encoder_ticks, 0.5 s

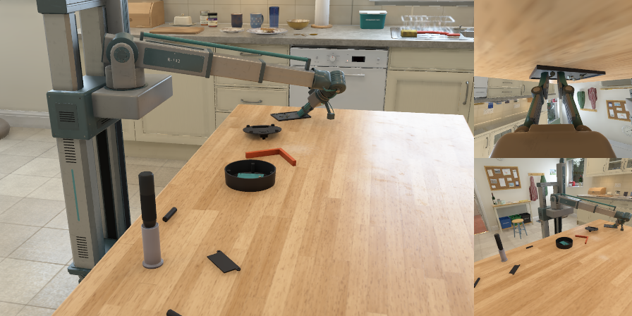R joints -22 79 181 180 39 -106 58, 657 399 23, -61 40 -68, -55 -83 0, 15. Torso joints 605. Base. Camera 935 -1843 674, -23 91 -36, 97 24 -2
1794,2947,181,180,2490,844,2705,15,605,0,0,2048

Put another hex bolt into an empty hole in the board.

1794,2946,181,180,2491,845,2705,9,605,0,0,2048
